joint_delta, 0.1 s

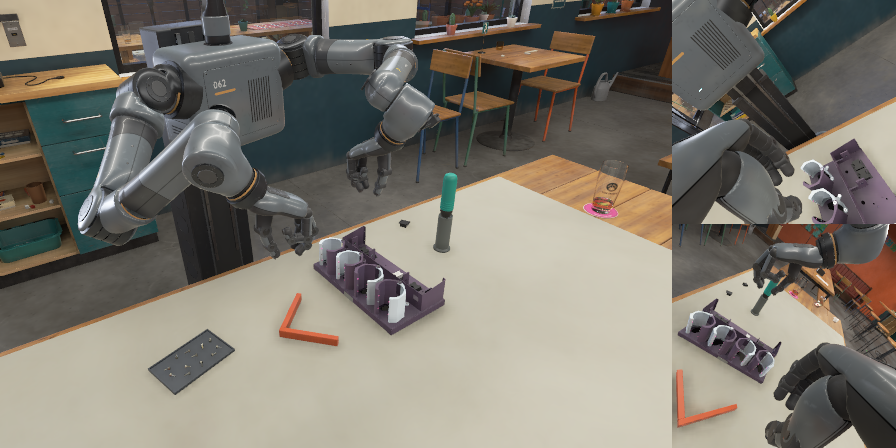R joints 27 45 2 109 82 -100 -34, 540 -261 293, 0 1 -100, 34 94 1, 23, tips 17 27 123, 25 66 125, 6 66 125, -13 40 67. L joints 89 36 -73 82 128 -108 -113, 497 34 285, 1 0 -100, 100 -4 1, 22, tips 17 -28 124, 25 -66 125, 6 -66 124, -13 -41 67. Torso joints 683. Base. Camera 1042 -695 731, -57 64 -51, 75 66 -1

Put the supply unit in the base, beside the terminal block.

R500500500500500500500501t500500500i500500500m500500500r500501500 L498504500502501501502505t500505500i500496500m500496500r500500499 B500500500
